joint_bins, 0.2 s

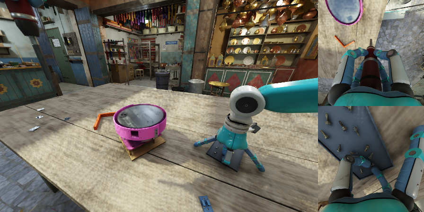R joints 63 40 -81 90 71 -71 -93, 451 -178 2, 0 0 -100, -92 38 0, 7, tips 0 -10 111, 96 0 109, 0 10 111, -96 0 108. L joints 96 76 -59 114 -63 105 -75, 369 274 410, 0 0 -100, -76 -66 0, 22, tips 0 17 123, 18 0 122, 0 -18 122, -19 0 122. Torso joints 453. Base. Head 7 25. Camera 168 12 319, 90 11 -42, 13 -99 0

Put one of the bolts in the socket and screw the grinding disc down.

128 128 128 128 128 128 128 11 128 129 128 128 128 128 128 127 129 128 128 128 128 128 128 128 128 128 128 15 128 128 128 128 128 128 128 128 128 128 128 128 128 128 128 128 128 128
